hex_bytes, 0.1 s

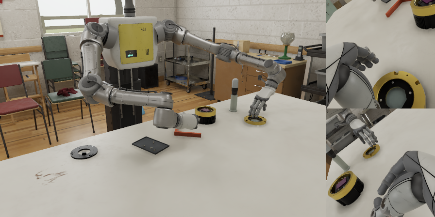R 109 484 1153, 3 43 90, 99 10 -8, 0, tips 18 40 123, 19 62 124, 7 47 80, -11 43 71. L 501 527 1344, -9 99 4, 68 3 74, 104, tips 8 20 127, 25 -122 129, 7 -123 129, -11 -124 125. Base. Camera 583, -1 35 94, 100 2 0

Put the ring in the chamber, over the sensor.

800800800800800800FFF80080080080080080080080080080080080083080684C8028027F3000800800800800800800800800800800800800800800800
